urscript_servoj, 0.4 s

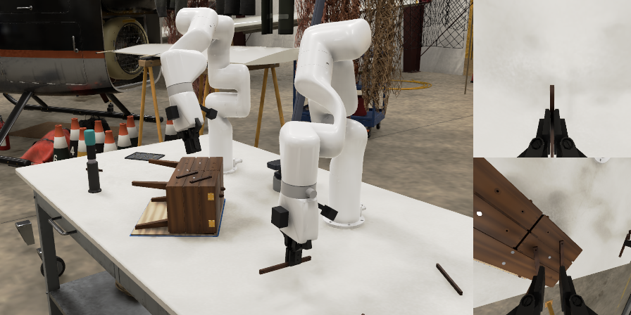R joints 40 0 2 119 21 48 26, 416 54 244, 1 36 -93, -6 93 36, 20. L joints 6 12 -38 128 16 46 -48, 460 553 98, 1 -7 -100, 11 99 -7, 4. Camera 1191 1366 635, -56 -78 -27, -81 58 -2
servoj([0.7036, 0.0014, 0.0311, 2.0821, 0.3605, 0.8357, 0.4607]) # right
rq_move(196) # right
servoj([0.1118, 0.2135, -0.6550, 2.2258, 0.2722, 0.7998, -0.8382]) # left
rq_move(243) # left

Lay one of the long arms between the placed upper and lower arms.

servoj([0.6682, -0.2480, -0.1082, 2.3302, 0.8202, 0.8188, 0.0433]) # right
servoj([0.1895, -0.0304, -0.6115, 2.3511, 0.2346, 0.9206, -0.6613]) # left
rq_move(255) # left
